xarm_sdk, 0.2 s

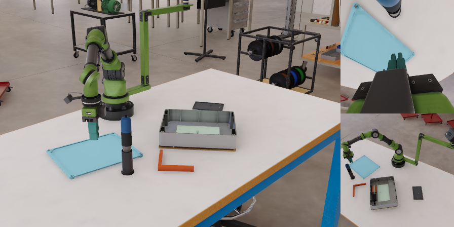R 363 -379 138, 0 1 -100, 65 -76 -1, 6. Camera 1523 -1155 803, -65 65 -39, 71 71 0
arm.set_servo_cartesian([363.1, -379.0, 137.7, -179.6, 0.0, 40.8])
arm.set_gripper_position(55)

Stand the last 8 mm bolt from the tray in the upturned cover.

arm.set_servo_cartesian([360.5, -432.1, 134.7, -180.1, 0.1, 34.3])
arm.set_gripper_position(46)
